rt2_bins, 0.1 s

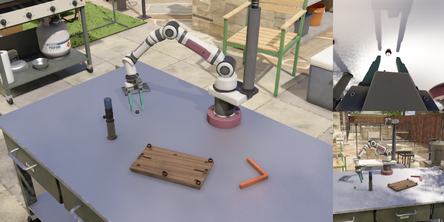R 257 -357 34, 9 25 -96, -94 35 0, 44. Camera 1370 1070 1114, -58 -63 -52, -72 69 -3

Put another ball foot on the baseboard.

0 128 128 128 128 128 128 113
